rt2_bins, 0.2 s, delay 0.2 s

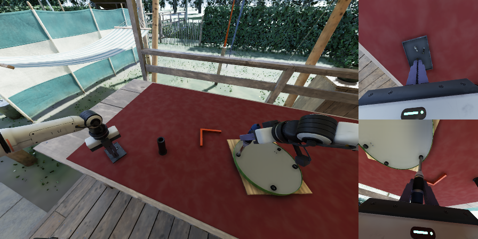R 517 -266 165, 54 15 -83, -27 96 0, 31. L 456 384 15, -1 -1 -100, 73 -68 0, 3. Base. Camera 151 8 598, 72 7 -69, 9 -100 0

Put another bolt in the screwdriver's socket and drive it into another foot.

0 128 128 128 128 128 128 255 128 128 128 128 128 128 255 128 128 128
